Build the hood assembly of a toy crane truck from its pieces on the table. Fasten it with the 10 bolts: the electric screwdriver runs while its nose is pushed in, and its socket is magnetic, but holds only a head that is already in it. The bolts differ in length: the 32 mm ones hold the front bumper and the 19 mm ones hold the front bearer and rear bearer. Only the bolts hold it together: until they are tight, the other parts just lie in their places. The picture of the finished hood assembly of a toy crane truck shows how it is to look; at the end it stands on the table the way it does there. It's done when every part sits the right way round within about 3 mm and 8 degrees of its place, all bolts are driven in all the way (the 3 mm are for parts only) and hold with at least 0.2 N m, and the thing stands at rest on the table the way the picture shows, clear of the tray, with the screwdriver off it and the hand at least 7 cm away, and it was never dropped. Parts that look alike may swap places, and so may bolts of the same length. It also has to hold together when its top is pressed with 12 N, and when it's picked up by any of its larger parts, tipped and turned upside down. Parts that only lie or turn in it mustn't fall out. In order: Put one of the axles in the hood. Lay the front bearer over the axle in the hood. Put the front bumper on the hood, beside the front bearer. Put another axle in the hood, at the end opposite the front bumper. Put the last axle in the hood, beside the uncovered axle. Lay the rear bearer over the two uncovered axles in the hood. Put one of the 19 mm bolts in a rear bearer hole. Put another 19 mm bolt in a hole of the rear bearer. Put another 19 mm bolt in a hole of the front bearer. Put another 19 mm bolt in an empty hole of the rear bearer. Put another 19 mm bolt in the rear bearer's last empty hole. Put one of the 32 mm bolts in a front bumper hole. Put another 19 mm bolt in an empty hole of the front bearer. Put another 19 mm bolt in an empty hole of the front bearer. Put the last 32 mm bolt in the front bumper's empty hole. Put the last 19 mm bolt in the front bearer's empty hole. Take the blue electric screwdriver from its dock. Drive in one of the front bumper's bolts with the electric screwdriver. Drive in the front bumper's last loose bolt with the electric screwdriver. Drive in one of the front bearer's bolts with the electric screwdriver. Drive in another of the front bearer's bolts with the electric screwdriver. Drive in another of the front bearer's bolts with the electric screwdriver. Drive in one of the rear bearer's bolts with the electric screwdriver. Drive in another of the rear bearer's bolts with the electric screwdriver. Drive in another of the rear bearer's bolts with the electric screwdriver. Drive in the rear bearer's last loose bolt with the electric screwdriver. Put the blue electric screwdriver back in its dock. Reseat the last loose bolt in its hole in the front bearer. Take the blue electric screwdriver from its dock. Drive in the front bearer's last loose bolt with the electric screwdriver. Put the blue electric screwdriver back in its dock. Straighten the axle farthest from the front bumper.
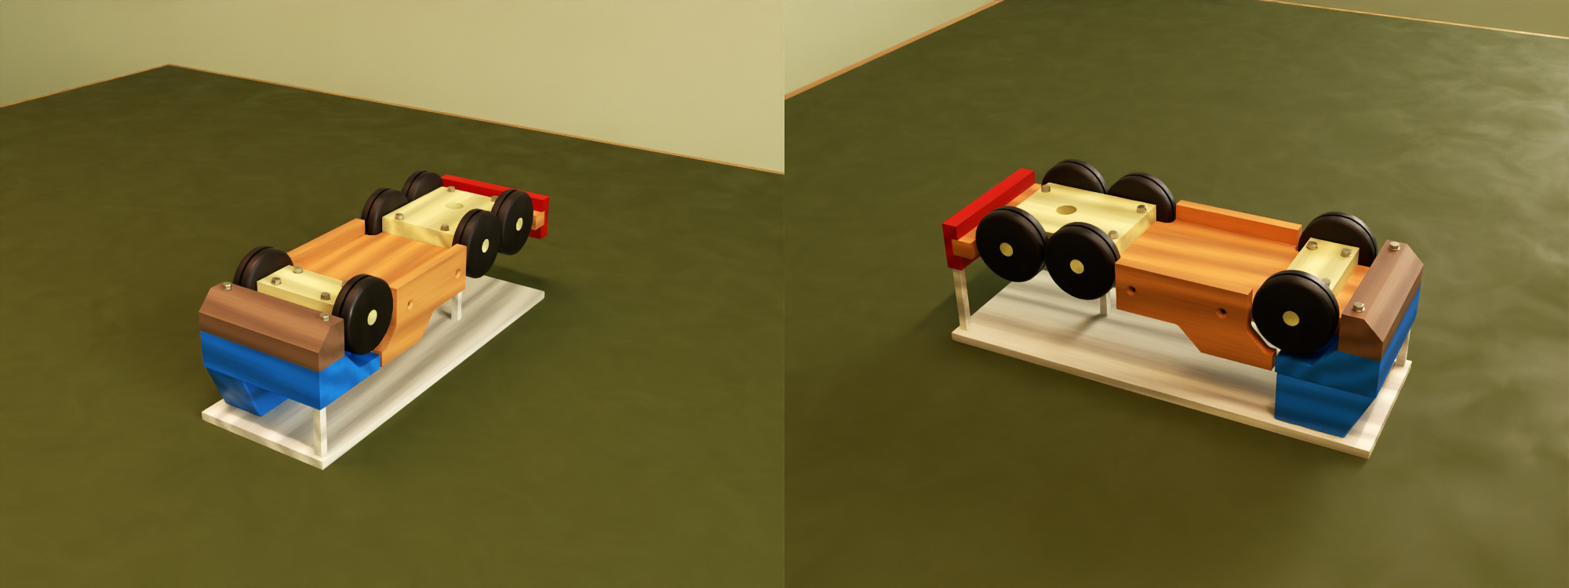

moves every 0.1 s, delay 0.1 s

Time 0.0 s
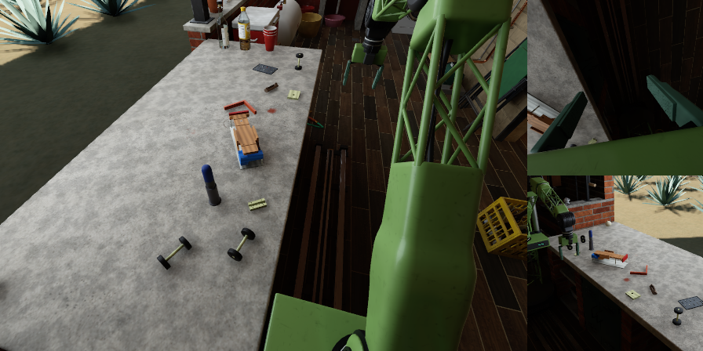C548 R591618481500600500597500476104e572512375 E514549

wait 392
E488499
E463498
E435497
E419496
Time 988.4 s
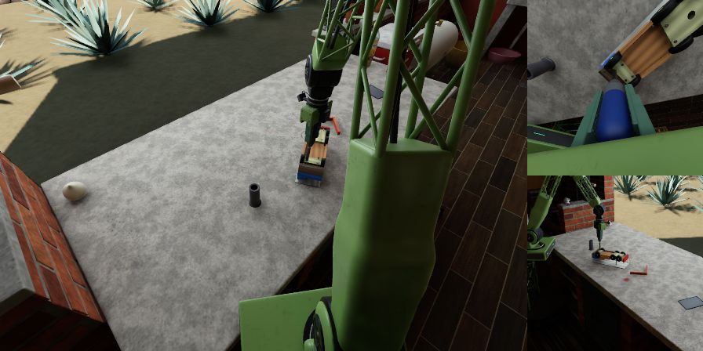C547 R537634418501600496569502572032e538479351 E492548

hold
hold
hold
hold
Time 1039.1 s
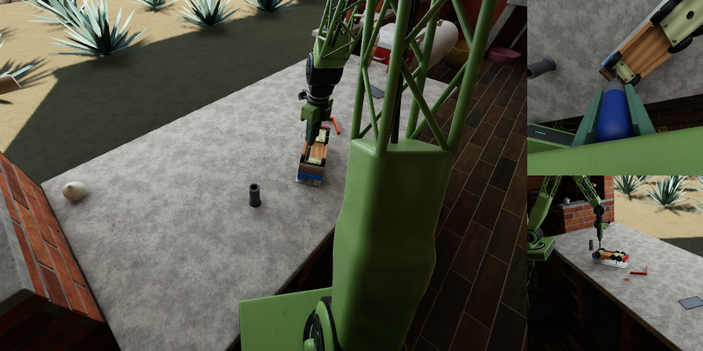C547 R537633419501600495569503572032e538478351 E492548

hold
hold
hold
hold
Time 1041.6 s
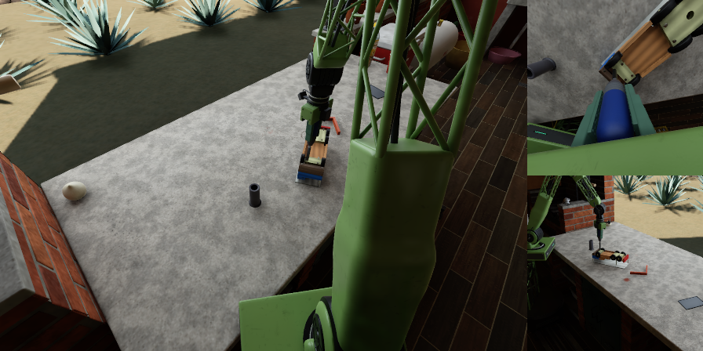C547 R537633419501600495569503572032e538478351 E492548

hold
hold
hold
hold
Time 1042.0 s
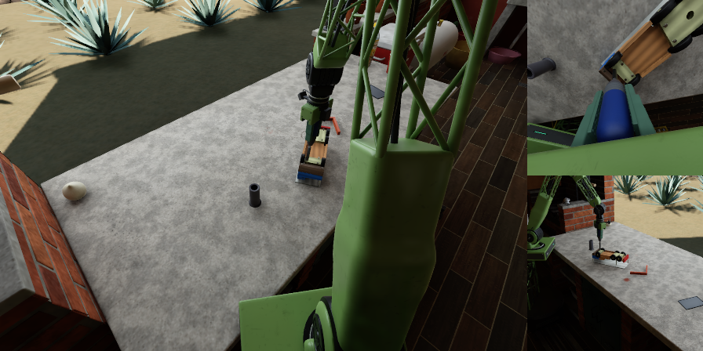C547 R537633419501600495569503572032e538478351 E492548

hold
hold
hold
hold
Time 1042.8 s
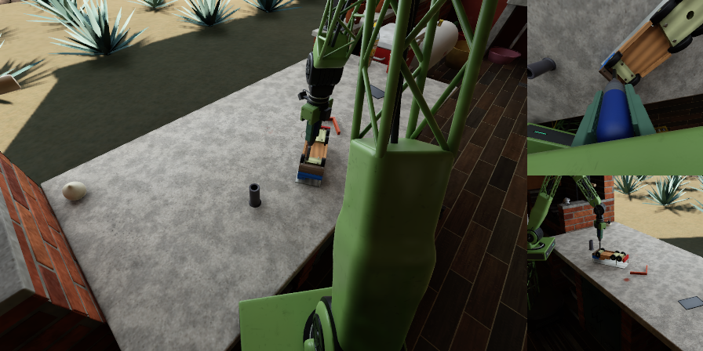C547 R537633419501600495569503572032e538478351 E492548

hold
hold
hold
hold
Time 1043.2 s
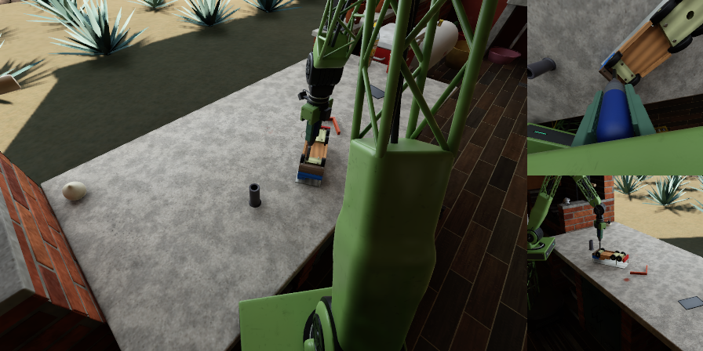C547 R537633419501600495569503572032e538478351 E492548

hold
hold
hold
hold
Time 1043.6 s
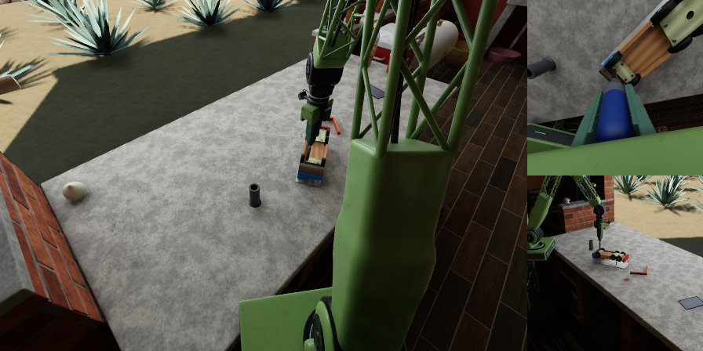C547 R537633419501600495569503572032e538478351 E492548

hold
hold
hold
hold
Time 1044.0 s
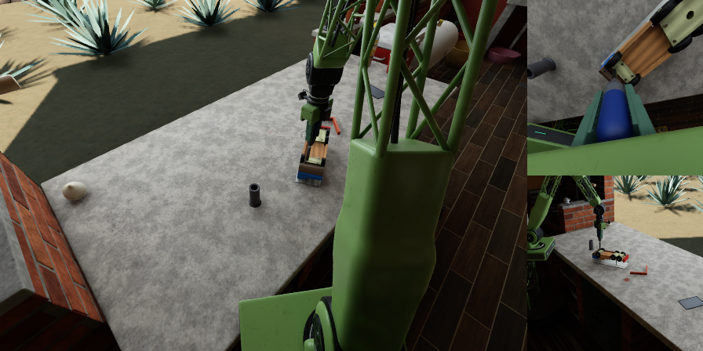C547 R537633419501600495569503572032e538478351 E492548

hold
hold
hold
hold
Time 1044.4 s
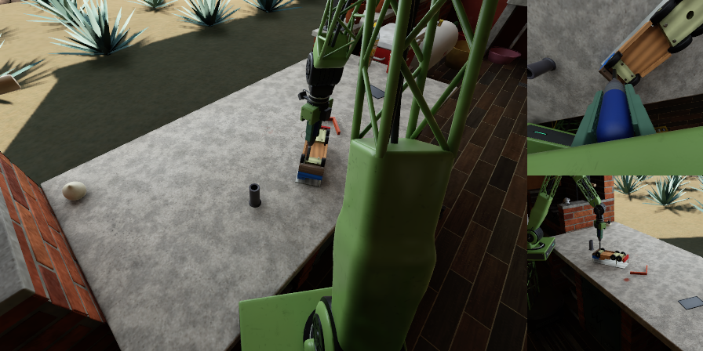C547 R537633419501600495569503572032e538478351 E492548

hold
hold
hold
hold
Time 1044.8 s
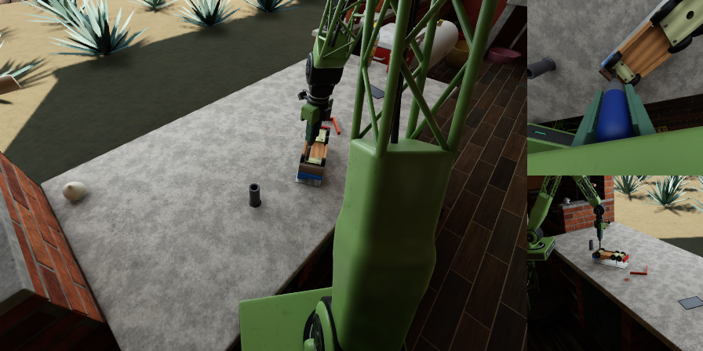C547 R537633419501600495569503572032e538478351 E492548

R501500501
R501499501
R501496500
R500493500
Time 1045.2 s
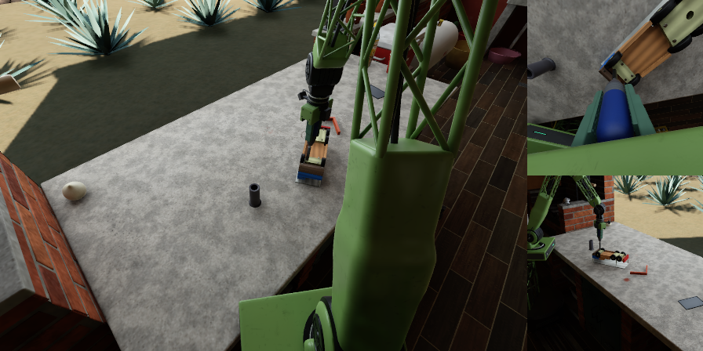C547 R538633419502600496569502572032e538478350 E492548

R498493499
R498495499
R498498498
R496501496
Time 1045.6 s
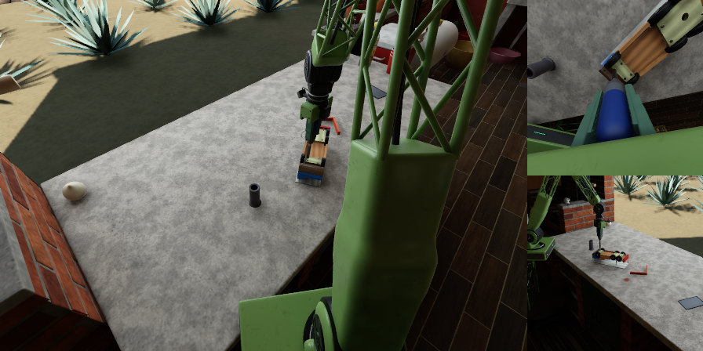C547 R537631418502600497569501572032e537477348 E492548

R495502496
R497501496
R498500497
R499500499
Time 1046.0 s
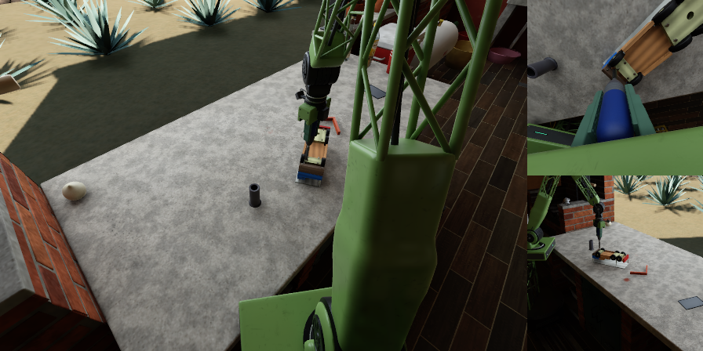C547 R535631417502600497569501572032e537477347 E492548

hold
hold
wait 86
R500500500
R500502500
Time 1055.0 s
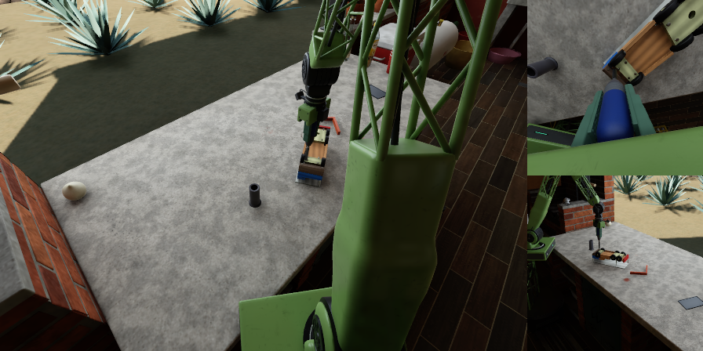C547 R535632417502600497569501572032e537477348 E492548

R500503501
R499503501
R499503500
R500503500
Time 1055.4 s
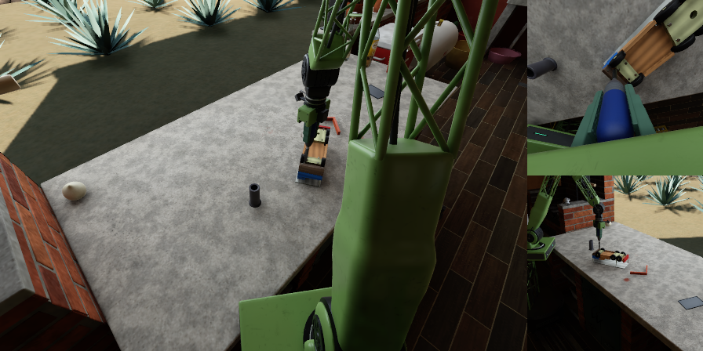C547 R535634417502600497569501572032e537478349 E492548

hold
R500500500
hold
R501499501
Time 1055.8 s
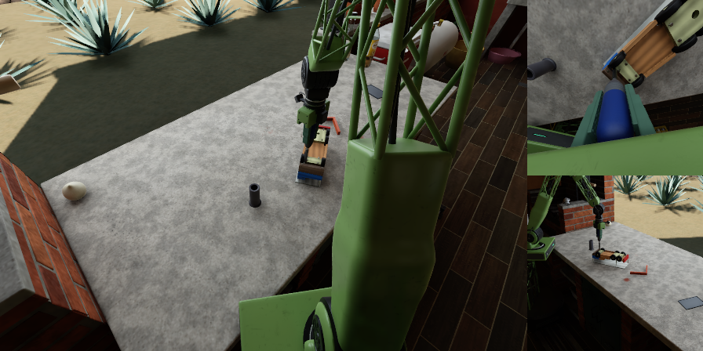C547 R535634417502600497569501572032e537478350 E492548

hold
R501499501
R501500501
R501500502
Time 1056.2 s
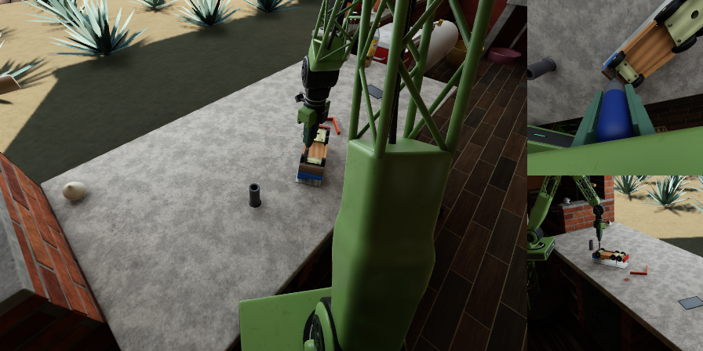C547 R535634417502600496569501572032e537478350 E492548

R502499502
hold
hold
hold
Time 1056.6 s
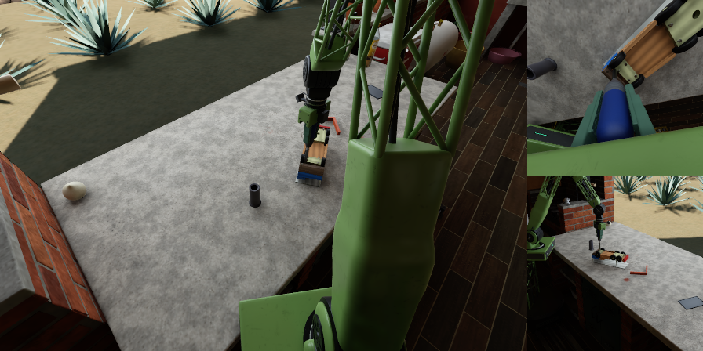C547 R536634418501600496569502572032e537478351 E492548

hold
R502499502
hold
hold
hold
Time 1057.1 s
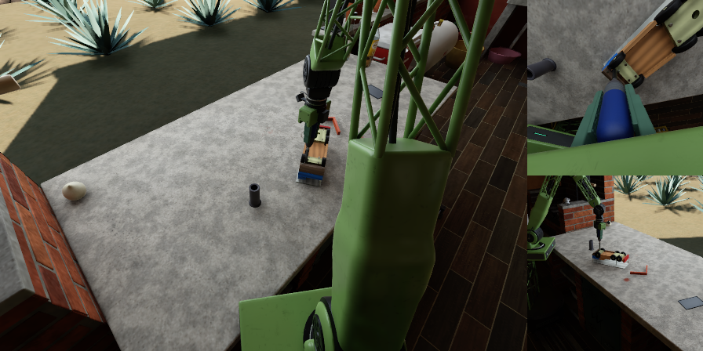C547 R536634418502600496569502572032e537478351 E492548

hold
hold
hold
hold
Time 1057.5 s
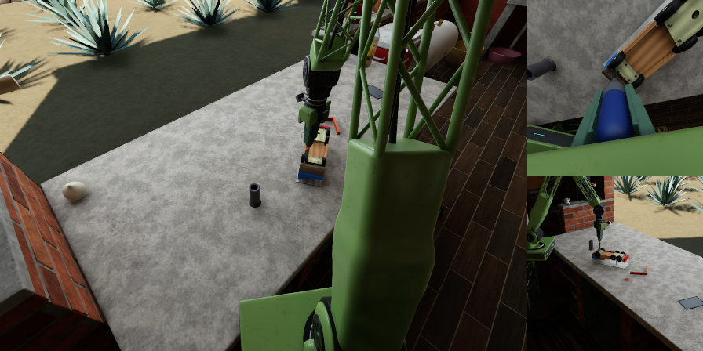C547 R536634418502600496569502572032e537478351 E492548

hold
hold
hold
hold
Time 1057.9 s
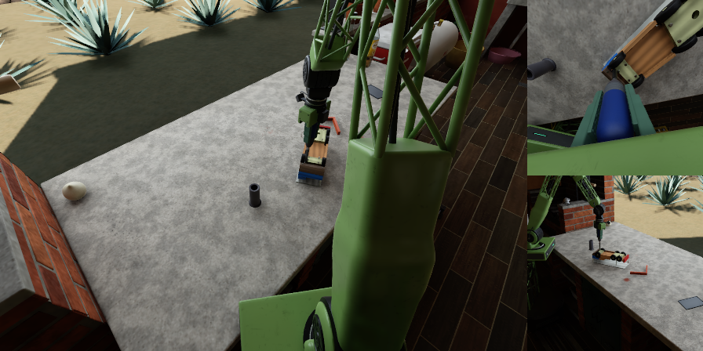C547 R536634418502600496569502572032e537478351 E492548

hold
hold
hold
hold
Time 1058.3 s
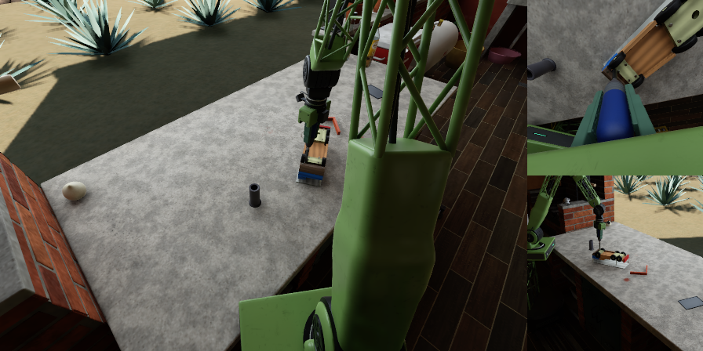C547 R536634418502600496569502572032e537478351 E492548

hold
hold
hold
hold
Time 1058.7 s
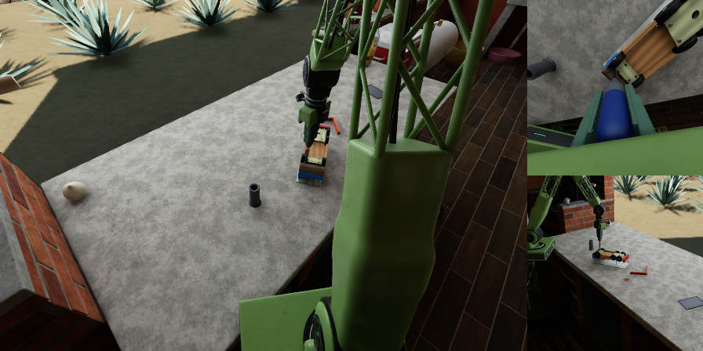C547 R536634418502600496569502572032e537478351 E492548

hold
hold
hold
hold
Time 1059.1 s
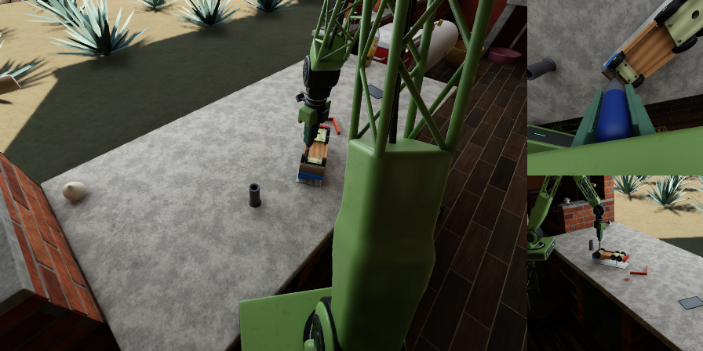C547 R536634418502600496569502572032e537478351 E492548

hold
hold
hold
hold
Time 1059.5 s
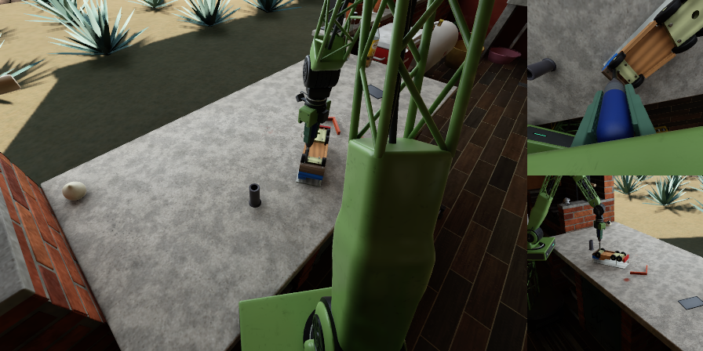C547 R536634418502600496569502572032e537478351 E492548

hold
hold
hold
hold
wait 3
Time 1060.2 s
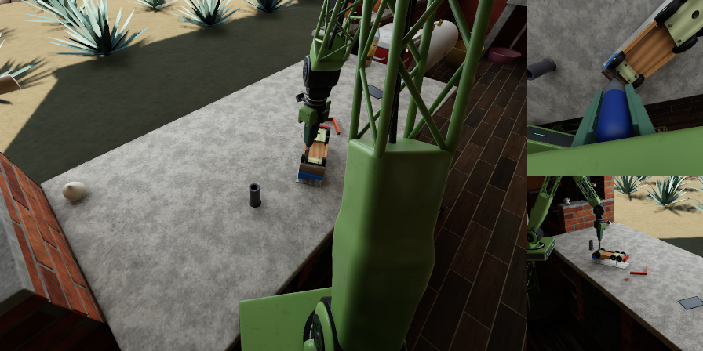C547 R536634418502600496569502572032e537478351 E492548

hold
hold
hold
hold
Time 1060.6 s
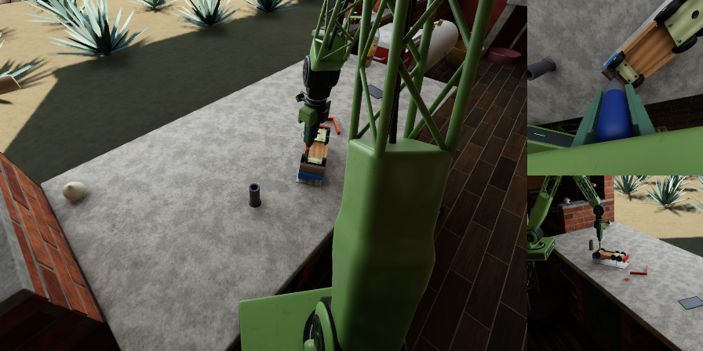C547 R536634418502600496569502572032e537478351 E492548

hold
hold
hold
hold
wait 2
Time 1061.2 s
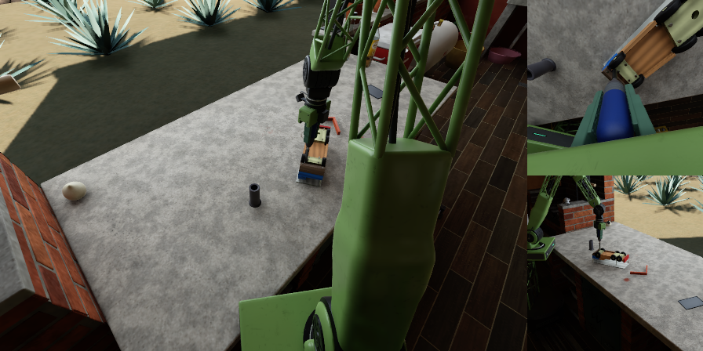C547 R536634418502600496569502572032e537478351 E492548

hold
hold
hold
hold
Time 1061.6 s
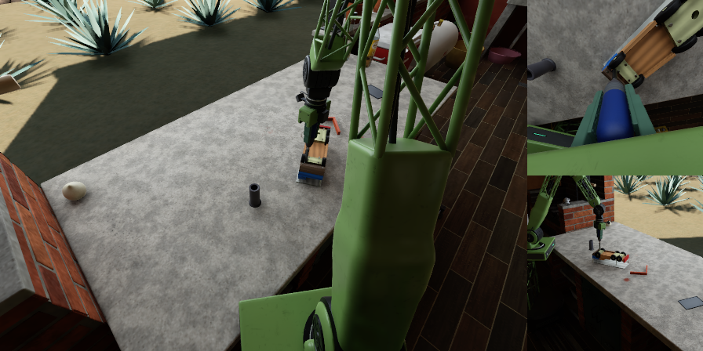C547 R536634418502600496569502572032e537478351 E492548

hold
hold
hold
hold
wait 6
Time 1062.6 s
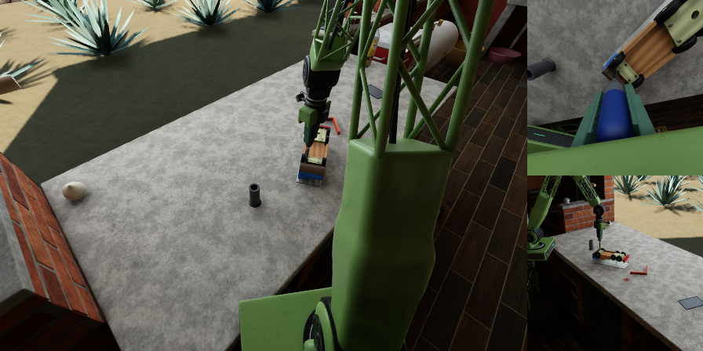C547 R536634418502600496569501572032e537478351 E492548

hold
hold
hold
hold
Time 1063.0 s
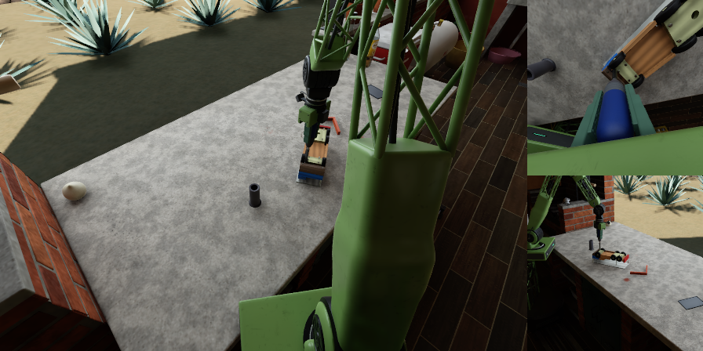C547 R536634418502600496569501572032e537478351 E492548

hold
hold
hold
hold
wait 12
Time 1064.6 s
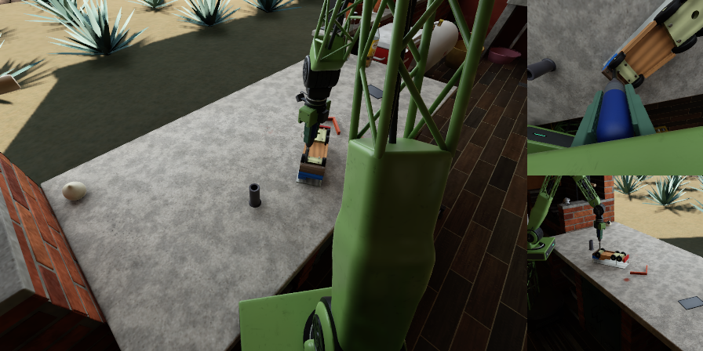C547 R536634418502600496569502572032e537478351 E492548

hold
hold
hold
R500499500
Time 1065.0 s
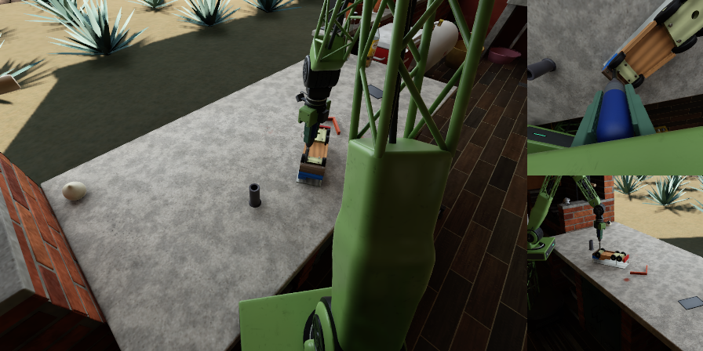C547 R536634418502600497569501572032e537478351 E492548

hold
hold
hold
hold
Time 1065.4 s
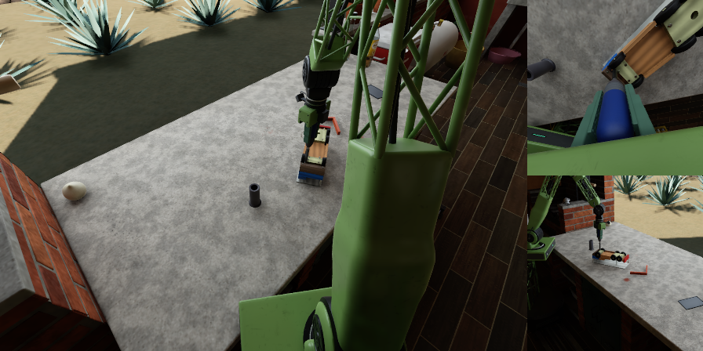C547 R536634418502600497569501572032e537478350 E492548

R500498500
R500495500
R500491499
R500488499
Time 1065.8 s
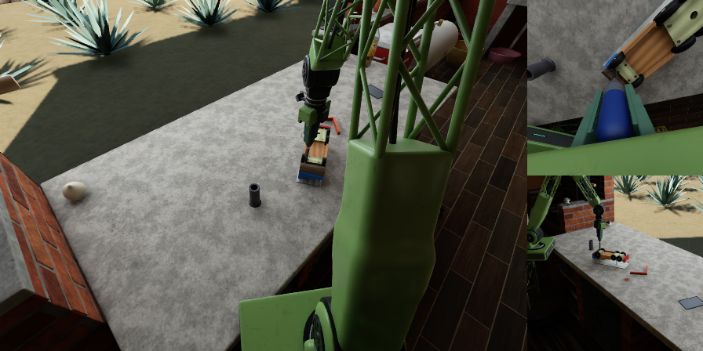C547 R536633418502600497569501572032e537477349 E492548

R503487501
R511492503
R519497505
R525498507
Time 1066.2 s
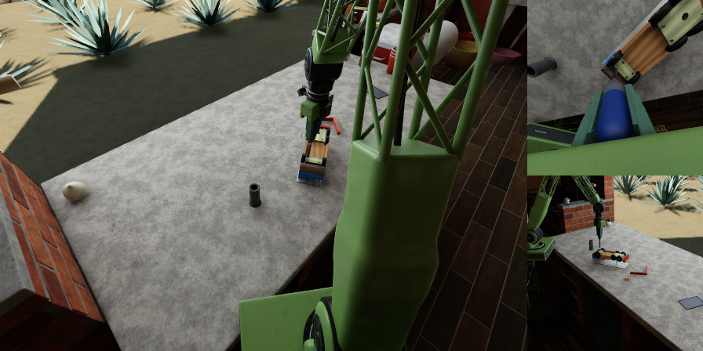C547 R540629419502600497569501572032e539476347 E492548

R526498508
R521499506
R512499504
R505499502
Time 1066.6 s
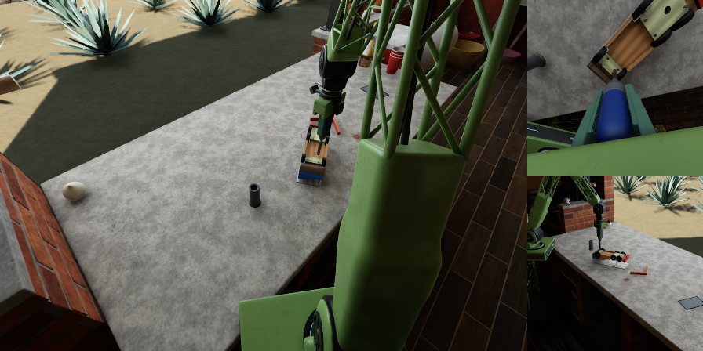C547 R549629422502600497569501572032e544477348 E492548

hold
R500499500
hold
hold
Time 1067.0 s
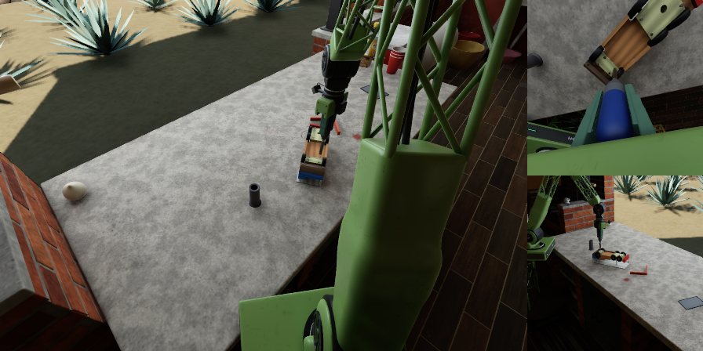C547 R549629422502600497569501572032e544477349 E492548

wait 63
R501501500
R501502501
R501502501
R500502500
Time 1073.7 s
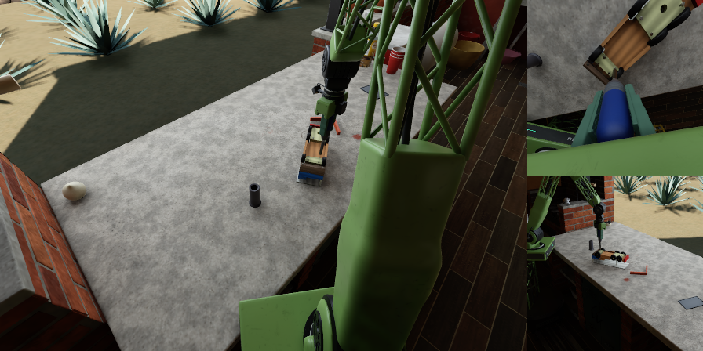C547 R550629422502600497569501572032e544478349 E492548

R500502500
R500503500
R500502500
R500502500
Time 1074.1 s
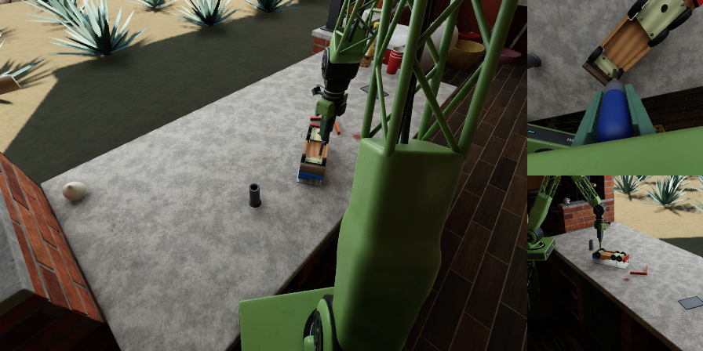C547 R550631422502600497569501572032e544478351 E492548

hold
hold
hold
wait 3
R500501500
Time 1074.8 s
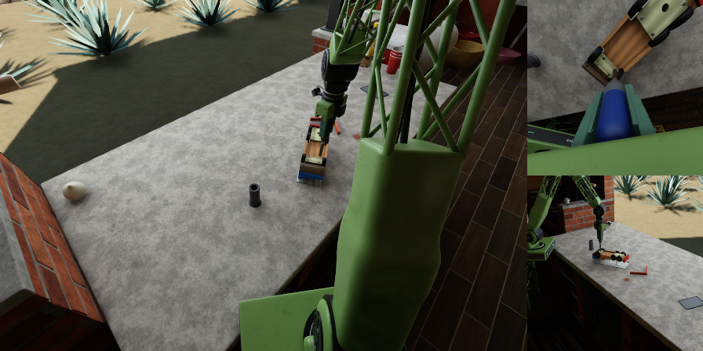C547 R550631422502600497569501572032e544478351 E492548

R500502500
R500503500
R500503499
R500504500
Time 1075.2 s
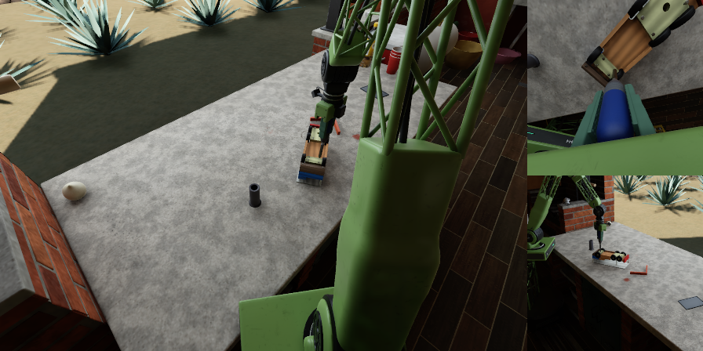C547 R550633422502600497569501572032e544479352 E492548

R500503500
R500504500
hold
hold
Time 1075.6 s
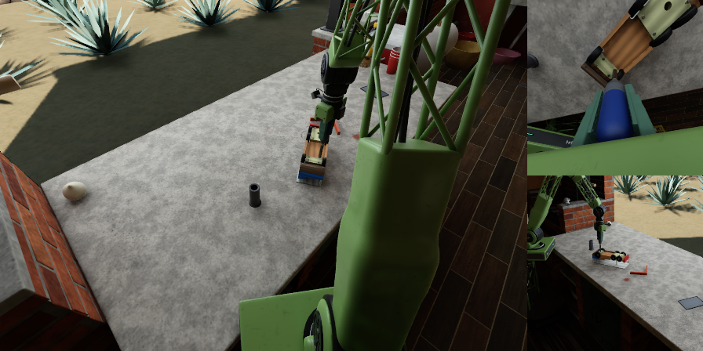C547 R550634422502600497569501572032e544479353 E492548

hold
R500503500
hold
R500503501
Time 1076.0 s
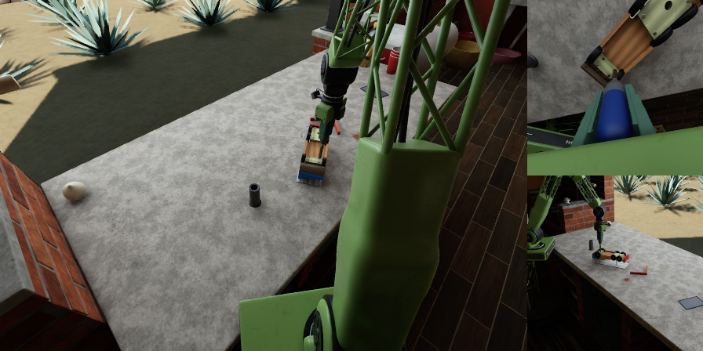C547 R550634422502600497569501572032e544480353 E492548

R500503500
hold
R500503500
hold
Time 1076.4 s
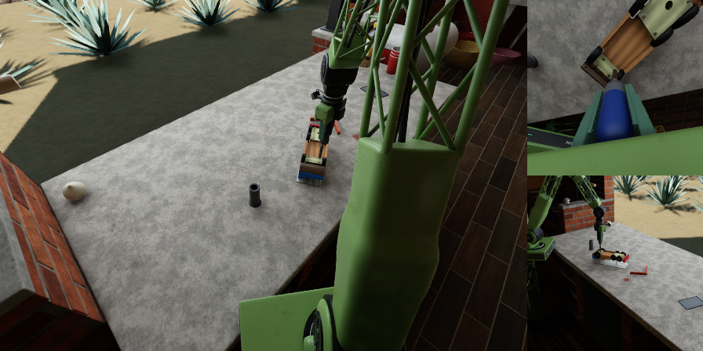C547 R550634422502600497569501572032e544480353 E492548

R500503501
R500503500
R500504500
hold
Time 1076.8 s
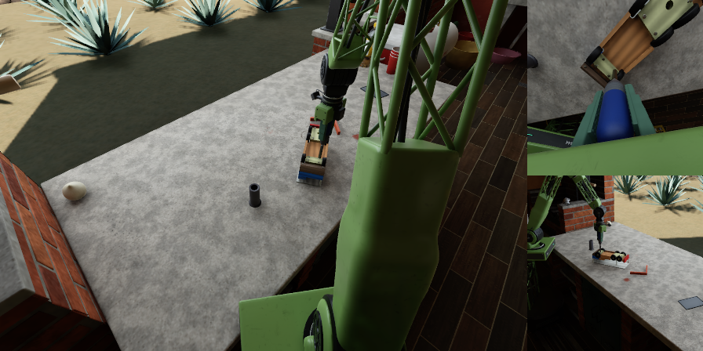C547 R550635422502600497569501572032e544480354 E492548

hold
R500503501
R500504501
hold
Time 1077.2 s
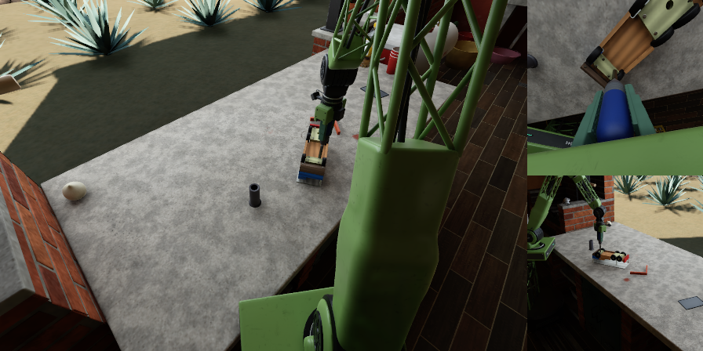C547 R550635422502600496569501572032e544480354 E492548

hold
hold
R500504500
hold
